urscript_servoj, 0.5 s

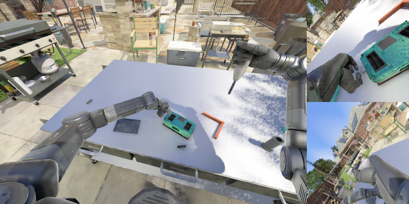R joints 62 26 -10 69 113 -76 37, 571 -161 436, -39 92 9, 92 39 2, 0, tips 37 65 102, 20 35 72, 5 33 72, -9 28 69, -21 28 68. L joints 59 28 -68 87 41 -59 33, 565 75 20, 0 0 -100, -91 42 0, 1, tips 18 -35 106, 19 -59 108, 7 -43 74, -10 -40 66, -22 -39 60. Torso joints 266. Base. Head 14 42. Camera 107 19 598, 68 17 -71, 23 -97 -2
servoj([1.0749, 0.4614, -0.1766, 1.2105, 1.9798, -1.3291, 0.6442]) # right
rq_move(255) # right
set_thumb([0.037, 0.065, 0.102]) # right
set_index([0.020, 0.035, 0.072]) # right
set_middle([0.005, 0.033, 0.072]) # right
set_ring([-0.009, 0.028, 0.069]) # right
set_little([-0.021, 0.028, 0.068]) # right
servoj([1.0214, 0.4972, -1.1922, 1.5203, 0.7112, -1.0229, 0.5690]) # left
rq_move(253) # left
set_thumb([0.018, -0.035, 0.106]) # left
set_index([0.019, -0.059, 0.108]) # left
set_middle([0.007, -0.043, 0.074]) # left
set_ring([-0.010, -0.040, 0.066]) # left
set_little([-0.022, -0.039, 0.060]) # left
set_torso([0.266])
set_base([0.000, 0.000, 0.0000])
set_head([0.2360, 0.7286])

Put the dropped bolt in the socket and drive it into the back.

servoj([1.0793, 0.4638, -0.1798, 1.2105, 1.9769, -1.3316, 0.6442]) # right
set_thumb([0.035, 0.074, 0.096]) # right
set_index([0.021, 0.044, 0.052]) # right
set_middle([0.005, 0.043, 0.056]) # right
set_ring([-0.011, 0.040, 0.051]) # right
set_little([-0.023, 0.041, 0.046]) # right
servoj([1.0072, 0.4817, -1.1969, 1.5140, 0.6865, -1.0171, 0.5852]) # left
set_middle([0.007, -0.043, 0.073]) # left
set_little([-0.021, -0.039, 0.060]) # left
set_base([0.000, 0.000, -0.0001])
